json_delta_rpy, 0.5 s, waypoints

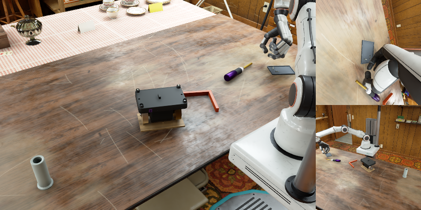R 529 -422 62, 27 51 -81, -91 -15 -40, 0, tips 25 53 154, 26 81 156, 9 62 105, -14 57 93, -31 56 84. Camera -271 785 766, 66 -46 -60, -58 -82 0

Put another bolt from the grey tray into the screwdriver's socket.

{"arm": {"position": {"x": -37.5, "y": -4.0, "z": -1.9}, "rotation": {"roll": -15.8, "pitch": 16.5, "yaw": -26.7}, "thumb": {"thumb_x": 0.0, "thumb_y": -0.1, "thumb_z": 0.0}, "index": {"index_x": -0.4, "index_y": 0.0, "index_z": -0.2}, "middle": {"middle_x": -0.1, "middle_y": 0.1, "middle_z": 0.2}, "ring": {"ring_x": 0.0, "ring_y": 0.0, "ring_z": 0.2}, "little": {"little_x": 0.9, "little_y": 0.0, "little_z": -0.5}}}
